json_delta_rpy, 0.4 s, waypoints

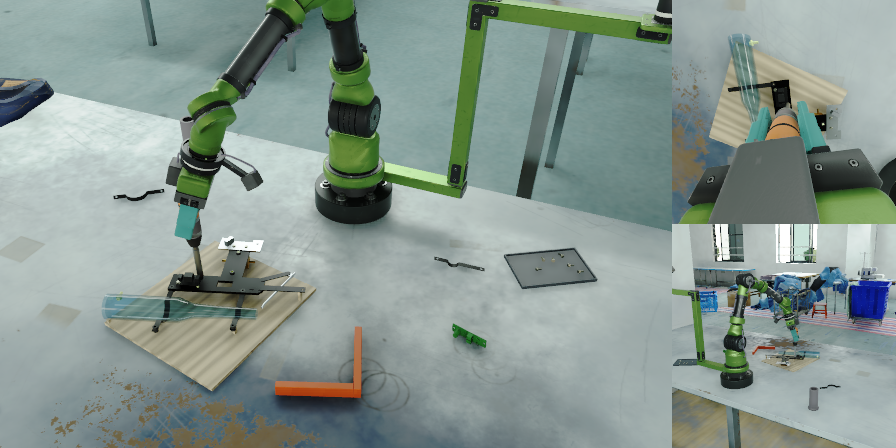R 384 -147 158, 12 -29 -95, -92 -39 1, 35. Camera 1054 430 787, -73 -33 -60, -41 91 0

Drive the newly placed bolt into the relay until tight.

{"arm": {"position": {"x": 0.0, "y": 0.1, "z": -3.2}, "rotation": {"roll": -0.1, "pitch": -0.2, "yaw": 0.0}, "grip": 0.27}}
